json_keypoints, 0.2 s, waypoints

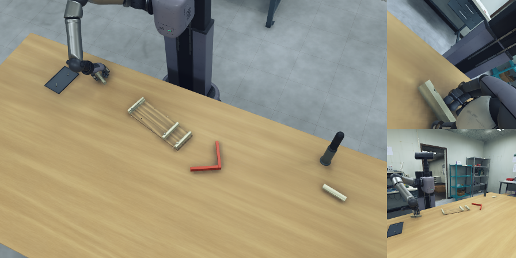R 382 -245 13, 0 0 -100, -94 33 0, 28, tips 13 19 105, 18 60 106, 4 59 105, -11 60 102. Base. Camera 1327 732 1552, -48 -24 -85, -43 90 -1
{"arm": {"points": [381.8, -245.5, 133.4, 404.5, -253.4, 13.4, 359.3, -237.6, 13.3], "thumb": [13.0, 19.1, 104.7], "index": [17.7, 59.7, 105.7], "middle": [3.6, 59.4, 105.0], "ring": [-10.6, 59.7, 102.2]}, "base": [0.0, 0.0, 0.000]}

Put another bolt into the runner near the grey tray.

{"arm": {"points": [381.3, -245.3, 134.5, 404.4, -253.9, 14.6, 359.1, -237.4, 14.4], "thumb": [13.1, 18.5, 104.7], "index": [17.6, 60.3, 105.7], "middle": [3.6, 59.7, 105.0], "ring": [-10.6, 60.3, 102.2]}, "base": [0.1, -0.4, 0.000]}
